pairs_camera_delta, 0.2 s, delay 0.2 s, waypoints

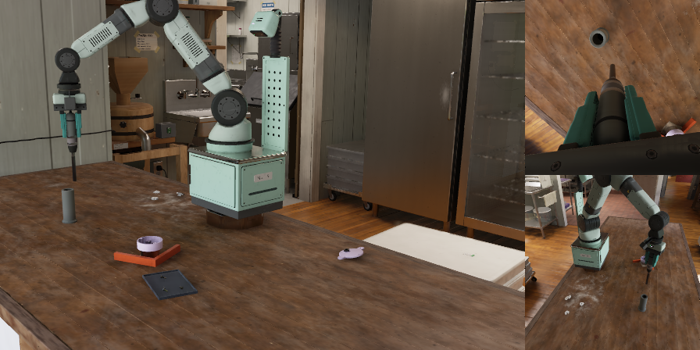R -589 -129 1822, -1 97 23, 95 -6 30, 31. Camera 597, 1 -97 -23

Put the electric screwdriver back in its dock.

position x=-39 y=+34 z=+55 rotation rx=+0.1 ry=+6.5 rz=+1.8 grip=-31
